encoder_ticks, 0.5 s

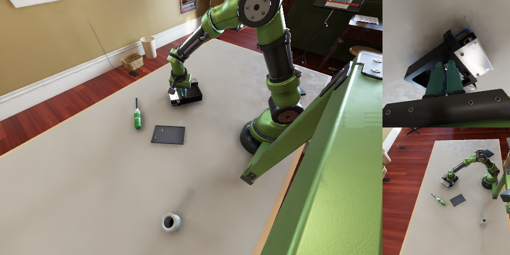R joints -30 30 -22 107 -19 48 64, 429 40 69, 14 -23 -96, 86 50 0, 10. Camera 28 444 537, 38 -45 -81, -76 -65 0
1705,2385,1803,3261,1828,2591,2777,10

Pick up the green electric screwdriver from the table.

1655,2359,1799,3230,1788,2641,2785,10
